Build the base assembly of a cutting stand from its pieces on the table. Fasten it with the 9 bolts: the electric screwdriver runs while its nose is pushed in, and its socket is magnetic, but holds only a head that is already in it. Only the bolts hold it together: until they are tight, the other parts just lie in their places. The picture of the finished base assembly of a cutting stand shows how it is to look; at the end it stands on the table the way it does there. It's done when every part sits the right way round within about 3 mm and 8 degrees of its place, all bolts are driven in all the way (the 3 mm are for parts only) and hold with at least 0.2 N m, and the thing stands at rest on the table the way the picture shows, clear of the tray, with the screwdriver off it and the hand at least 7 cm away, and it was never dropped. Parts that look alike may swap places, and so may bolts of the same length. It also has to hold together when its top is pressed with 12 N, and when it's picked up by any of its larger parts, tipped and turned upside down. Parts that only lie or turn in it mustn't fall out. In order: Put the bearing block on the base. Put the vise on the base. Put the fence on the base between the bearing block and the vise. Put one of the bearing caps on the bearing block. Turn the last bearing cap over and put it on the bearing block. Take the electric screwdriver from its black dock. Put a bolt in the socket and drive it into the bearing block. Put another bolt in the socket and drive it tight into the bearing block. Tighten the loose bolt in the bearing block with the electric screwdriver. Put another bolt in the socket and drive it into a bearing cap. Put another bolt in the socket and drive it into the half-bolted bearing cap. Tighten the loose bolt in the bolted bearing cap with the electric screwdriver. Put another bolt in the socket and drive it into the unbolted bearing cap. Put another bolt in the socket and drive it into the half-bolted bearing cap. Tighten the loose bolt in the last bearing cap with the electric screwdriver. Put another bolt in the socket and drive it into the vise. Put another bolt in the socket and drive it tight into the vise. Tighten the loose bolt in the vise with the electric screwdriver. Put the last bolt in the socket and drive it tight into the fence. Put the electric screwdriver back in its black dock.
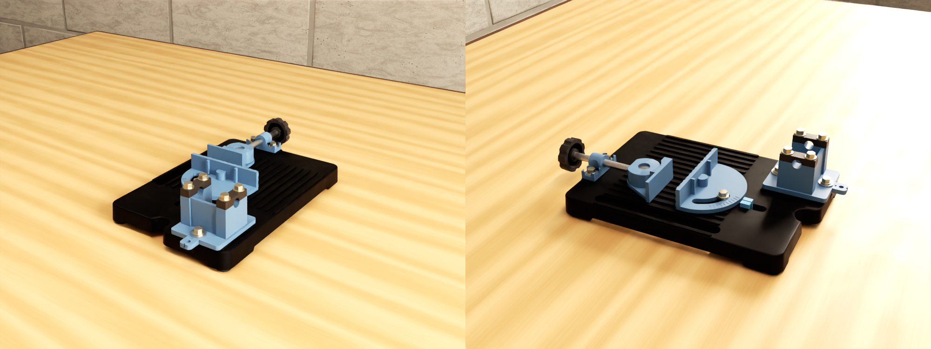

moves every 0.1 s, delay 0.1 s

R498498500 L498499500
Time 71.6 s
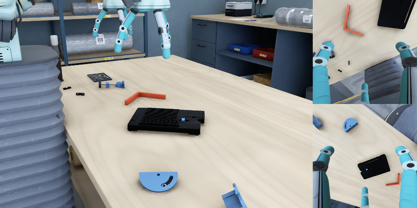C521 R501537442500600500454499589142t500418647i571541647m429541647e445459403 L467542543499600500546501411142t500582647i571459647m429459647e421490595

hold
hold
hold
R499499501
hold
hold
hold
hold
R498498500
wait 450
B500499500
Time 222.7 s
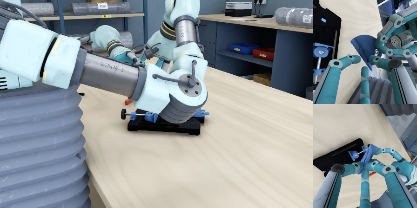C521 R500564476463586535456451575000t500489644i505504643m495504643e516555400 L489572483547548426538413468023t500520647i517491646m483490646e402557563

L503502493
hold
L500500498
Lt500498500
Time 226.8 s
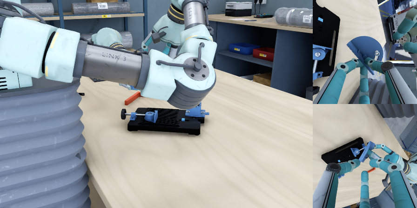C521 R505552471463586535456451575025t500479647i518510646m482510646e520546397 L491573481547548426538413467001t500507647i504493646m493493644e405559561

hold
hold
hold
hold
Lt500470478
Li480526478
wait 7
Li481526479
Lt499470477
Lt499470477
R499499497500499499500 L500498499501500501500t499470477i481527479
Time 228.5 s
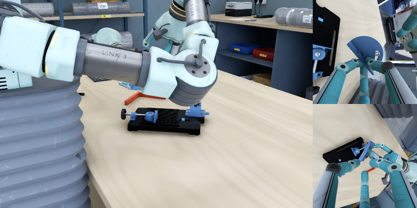C521 R506551470463586535456451575025t500479647i518510646m482510646e520544396 L491573481547549426538413467001t500507647i504493646m493493644e405559561

R500499495501497498500 L501499500501499502500t499470477
R503500488503490494500 L505500501504497506500t499470477i482527479
R506502478506480490500 L509503503508495511500t499470477
R510503465509468484500 L515504505512492518500t499470477
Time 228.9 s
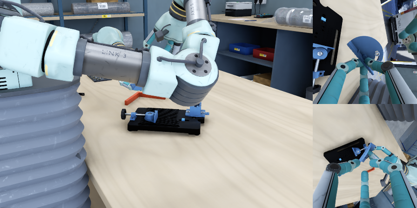C521 R507552467464587533444452568025t500479647i518510646m482510646e521543392 L492574482546555430545418465001t500507647i504493646m494493644e409556561

R514505454511457480500 L520506507516489523500t499470477
R516506448512450477500 L523508508520486526500t499470477
R517506445511446477500 L524509509522484527500t499470477
R518506444510445477500 L525510509524482526500t499470477i482527480
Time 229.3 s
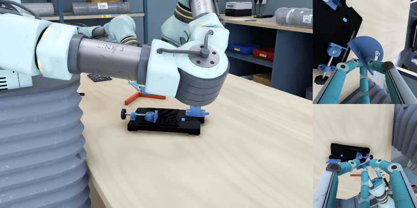C521 R512554452470591528411463525025t500479647i518510646m482510646e522538379 L499578485536578448569441459001t500507647i504493646m494493644e422547560

R518506444509444478500 L525510510525481525500t499469477
R517507445508443480500 L524510510524481523500t499469477
R517507445506442481500 L522509509523482520500t499469477
R517506446505441482500e485482457 L518511508520485515500t499469477
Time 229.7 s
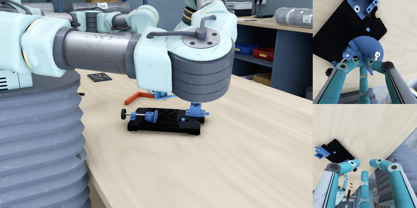C521 R519557432478595520411489456025t500479647i518510646m482510646e520528358 L508583489516597481591478466000t500507647i505493646m494493644e443532549

R517506446504441483500 L512513506515489510500t500473482i472520473
R517506447502440484500 L507519504510494505500
R517506447501440485500 L502526503505497502500
R517506447499440487500 L499527502t500473481
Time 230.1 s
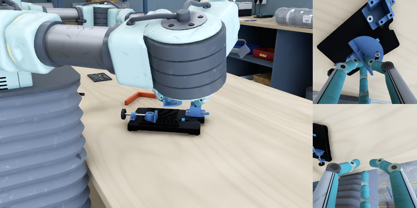C521 R526560411487598512464506407025t500479647i518510646m482510646e513522342 L512589492505600500597495476001t500507647i504493646m494493644e454525537

R517507447498440488500 L498521501
R515506450497444490500 L498512500
R513505456497452492500 L498506499
R509503468497464494500 L498504499
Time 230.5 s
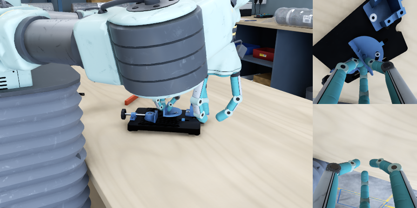C521 R532563392496600503535505407025t500479647i518510646m482510646e505517329 L512597492505600500597496476001t500507647i504493646m494493644e455530536

R505501481498477496500 L499502500
R502499492498487498500 L499502500
R500498497 L499502501
hold
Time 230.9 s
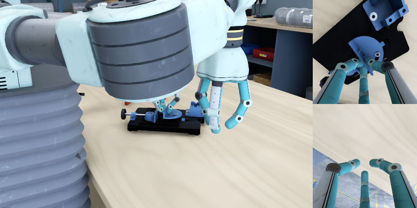C521 R535564385499600500560500420025t500479647i518510646m482510646e501516324 L512598492505600500597496476001t500507647i504493646m494493644e455532536

L499500500
hold
hold
hold
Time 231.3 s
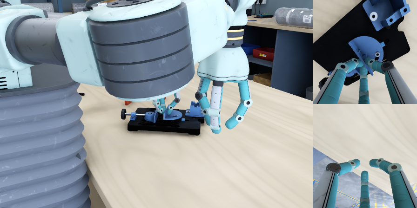C521 R535563385499600500560500420025t500479647i518510646m482510646e501516324 L512599492505600500597496476001t500507647i504493646m494493644e455532536

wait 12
L498498501500499500500
L498498501502495501500
L498499501504493502500
L498501500
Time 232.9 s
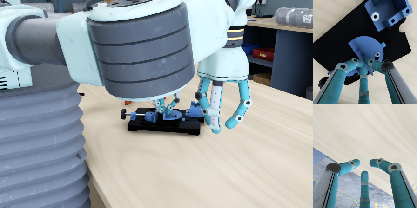C521 R535563385499600500560500420025t500479647i518510646m482510646e501516324 L512599492504600502598497479001t500507647i504493646m494493644e455532536

L498503501
L499503501
L499502501
L500501500
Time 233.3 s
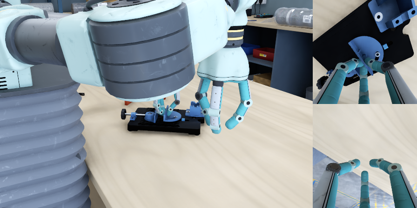C521 R535563385499600500560500420025t500479647i518510646m482510646e501516324 L512601492502600504598498482001t500507647i504493646m494493644e456532534

L500501500
hold
L499500500
hold
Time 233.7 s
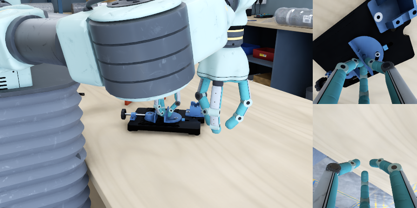C521 R535563385499600500560500420025t500479647i518510646m482510646e501516324 L512601492502600504598498482001t500507647i504493646m494493644e456533534

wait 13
Lt500480488i480515483m518513486
Lt500494497i493505496m506504497
Lt500501500i501500500m499500500
Lt500502500i502499500m498499500
Lt500503499i503499499m497499499
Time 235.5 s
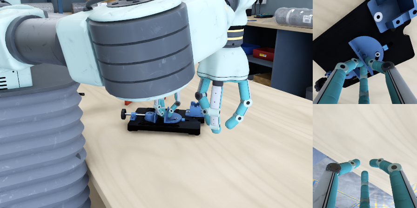C521 R535563385499600500560500420025t500479647i518510646m482510646e501516324 L512602492503600504598498482003t500509647i505492647m493492645e456533534

Lt500504499i504498499m496498500
Lt500510499i509497500m492497501
Lt500508500i510499501m491497502
Lt500505500i507500501m494499502
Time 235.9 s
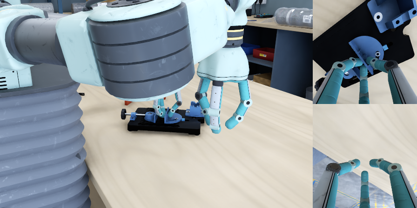C521 R535563385499600500560500420025t500479647i518510646m482510646e501516324 L512602492503600504598498482012t500514647i509490646m489490645e456533534

Lm498501501
L499498500
L499496500
L499492500
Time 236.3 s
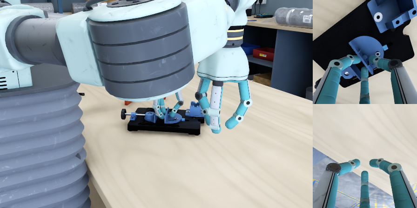C521 R535563385499600500560500420025t500479647i518510646m482510646e501516324 L512601492503600504598498482022t500519647i516490647m483490646e456533534

L499487500
L498483501
L499478501
L499476501
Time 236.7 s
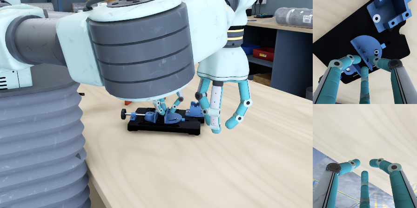C521 R535563385499600500560500420025t500479647i518510646m482510646e501516324 L512597492503600504598498482022t500519647i516490647m484490646e456530534

L499479500
L498485500
L498492500
hold
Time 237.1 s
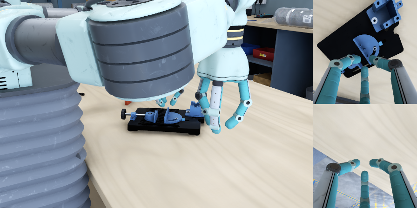C521 R535563385499600500560500420025t500479647i518510646m482510646e501516324 L512591492503600504598498482022t500519647i516490647m484490646e456526534

hold
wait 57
Lt500506502i506497502m495497502
Lt500524506i522488506m479488506
Lt500544504i541477504m460477504
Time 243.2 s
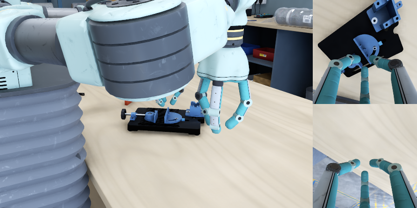C521 R535563385499600500560500420025t500479647i518510646m482510646e501516324 L512590492503600504598498482028t500522648i519489648m482489647e456525535

Lt500553498i547473498m453473499
Li536479494m463479495
Lt500523494
Lt500510497
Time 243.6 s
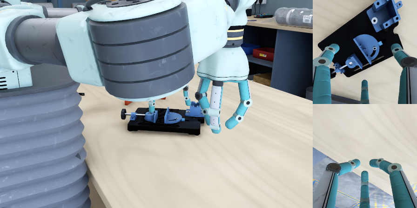C521 R535563385499600500560500420025t500479647i518510646m482510646e501516324 L512590492503600504598498482136t500576648i566462649m434462649e456525535

hold
hold
Lt500499500
L499497500t500489501i494504500m505503500
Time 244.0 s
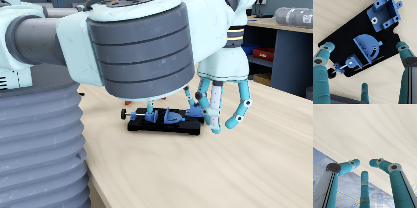C521 R535563385499600500560500420025t500479647i518510646m482510646e501516324 L512590492503600504598498482142t500583646i570459647m430459647e456525535

L498493500t500486500i489506500m510506499
L498488501t500488500i490506500
L496484503t500492499i491506499m509505499
L491485507t500494500i490506500m510506500
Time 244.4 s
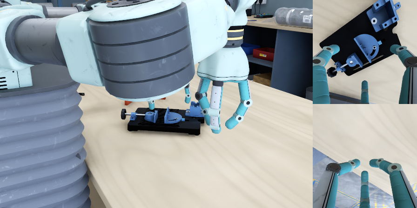C521 R535563385499600500560500420025t500479647i518510646m482510646e501516324 L512587492503600504598498482121t500568647i559466647m440465646e456523535

L482490515500502500500i490506500m511507500
L472495524500504500500t500495500i489506500m511507500
L462498534499505500500t500494500i489506500m510506500e468503536
L455499540499506501500t500492500i490506500m511506500
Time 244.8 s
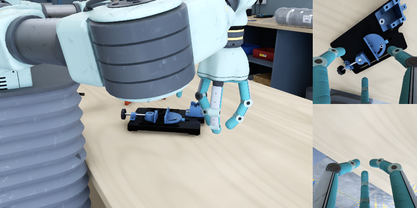C521 R535564385499600500560500420025t500479647i518510646m482510646e501516324 L506585498503600504598498479100t500563647i548472647m451472646e452521540

L451500543499506501500t500492500i489506497m511506498
L450499543500507501500t500491500i490506493m511506494
L450499543500507501500t500491500i490506490m510506490
L450499544500507501500t500491500i489506489m511506488
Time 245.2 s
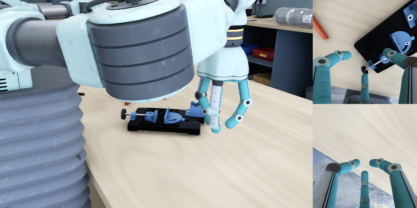C521 R535563385499600500560500420025t500479647i518510646m482510646e501517324 L488585514503600503596498471073t500553647i535480642m465480643e435521556

L450498544499506501500t500489495i490506492m510506491
L450498544499506501500t500488491i491505495m510506495
L450499544499507501500t500488489i492505499m508505499
L450500544500507501500t500487490i495503500m505503500
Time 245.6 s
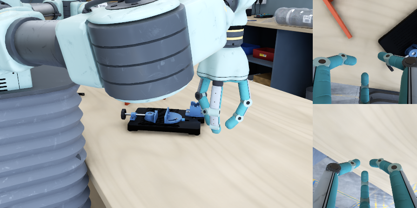C521 R535563385499600500560500420025t500479647i518510646m482510646e501517324 L471585530502600502593499464045t500538641i523487633m477487633e414520567

L450500543500507501500t500490494i497502500m503502500
L451499543500506501500t500492497
L450499543499506501500t500495499
R499499500 L450499544499507501500t500495500
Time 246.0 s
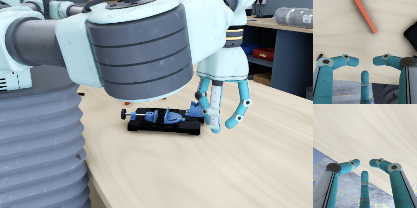C521 R535563385499600500560500420025t500479647i518510646m482510646e501517324 L453585546502600501590499456031t500526633i519489633m481489633e390520572

L450499544500507501500t500498500
L450499544500507501500t500498500
L450499542500506501500t500499500
L453500540500506501500
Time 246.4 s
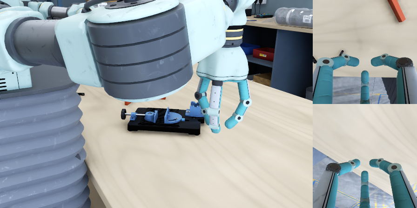C521 R535563385499600500560500420025t500479647i518510646m482510646e501517324 L435585562501600500585499448029t500523633i519489633m481489633e367520571

L458501536500506501500
L465507529500505501500
L476518519
L486529510500502500500
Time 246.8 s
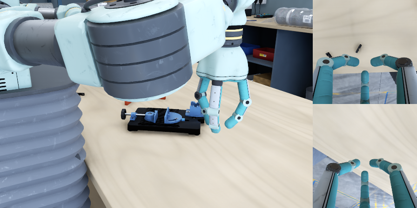C521 R534563385499600500560500420025t500479647i518510646m482510646e501517324 L420587574500600499582499443028t500522633i519489633m481489633e351522567

L494535504
L498534501
L500525499
L500515499
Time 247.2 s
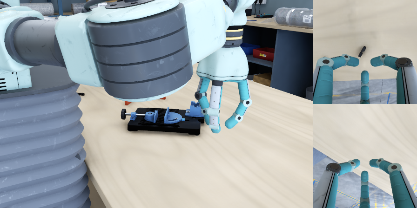C521 R535563385499600500560500420025t500479647i518510646m482510646e501517325 L418600576500600499581499441028t500522633i519489633m481489633e350524567

hold
hold
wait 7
L499500499
L499503500
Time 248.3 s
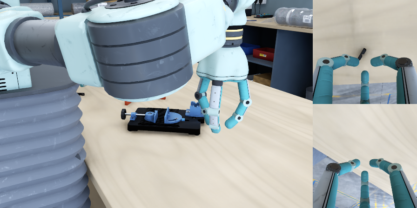C521 R535563385499600500560500420025t500479647i518510646m482510646e501517324 L418602576500600499581499442028t500522633i519489633m481489633e350524567

L500508500
L500515501501500501500
L500521501
L500520501e511500504
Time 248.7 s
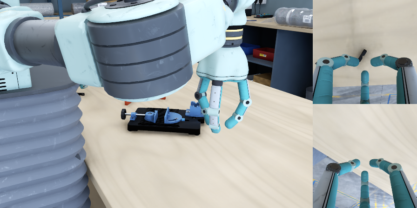C521 R535563385499600500560500420025t500479647i518510646m482510646e501517325 L418605576500600499581500442028t500522633i519489633m481489633e352525567

L500516500
L499509500
L499505498
L499501497
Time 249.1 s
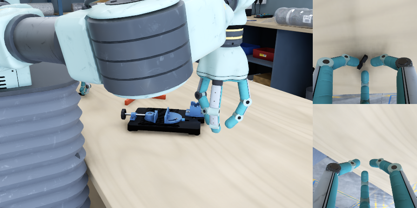C521 R535563385499600500560500420025t500479647i518510646m482510646e501516324 L418612577499600500581501442028t500522633i519489633m481489633e354525568

L500499495
L499498494
L499498493
L498498493
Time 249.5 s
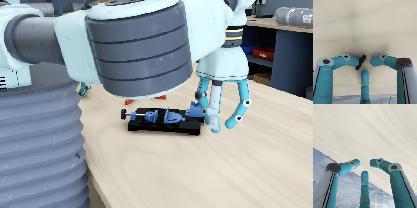C521 R535563385499600500560500420025t500479647i518510646m482510646e501516324 L418612575499600500581501442028t500522633i519489633m481489633e354525568

L499499493
L499499494
hold
L499497499
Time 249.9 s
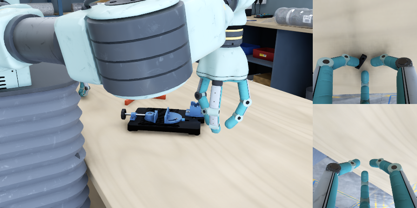C521 R535563385499600500560500420025t500479647i518510646m482510646e501516324 L418612573499600500581501442028t500522633i519489633m481489633e354525568

L499497502
L500498506
L500500507
L500500505
